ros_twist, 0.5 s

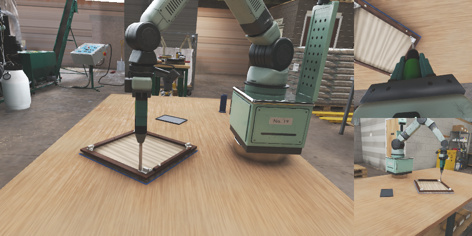R 443 215 186, 0 0 -100, -9 100 0, 35. Camera 373 879 396, -4 -96 -29, -100 3 5

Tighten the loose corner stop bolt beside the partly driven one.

twist: {linear: {x: 0.001, y: 0.001, z: 0.009}, angular: {x: 0.00, y: 0.00, z: 0.00}}
gripper: {position: 0.025}
